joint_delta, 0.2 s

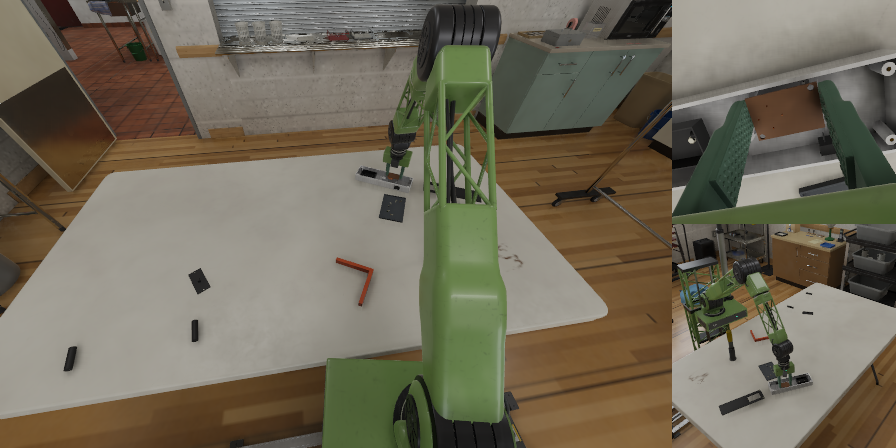R joints 1 50 93 -9 27 26, 972 -37 34, 18 -7 -98, -35 -94 0, 52. Torso joints 587. Base. Head 2 48. Camera 19 197 747, 67 2 -74, 3 -100 0

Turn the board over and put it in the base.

R500502501499497501495 B500500500
